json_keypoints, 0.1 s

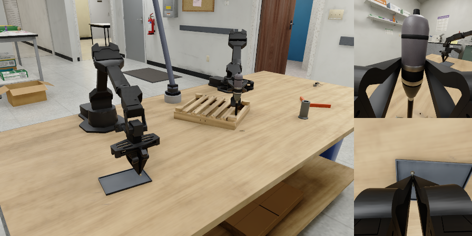R 552 -584 35, 0 1 -100, -7 -100 -1, 2. L 487 -29 190, 65 -75 9, -75 -66 -2, 35. Camera 1199 -961 512, -71 59 -37, 64 77 0
{"right": {"points": [551.2, -585.3, 154.6, 552.4, -573.7, 34.7, 550.9, -595.3, 34.5]}, "left": {"points": [408.6, 61.1, 178.9, 466.4, -47.0, 189.7, 507.6, -11.1, 190.6]}}

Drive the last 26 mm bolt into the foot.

{"right": {"points": [552.4, -567.7, 169.3, 555.2, -551.0, 50.0, 555.2, -571.0, 48.9]}, "left": {"points": [408.6, 61.1, 179.0, 470.2, -43.7, 189.9, 503.8, -14.4, 190.4]}}
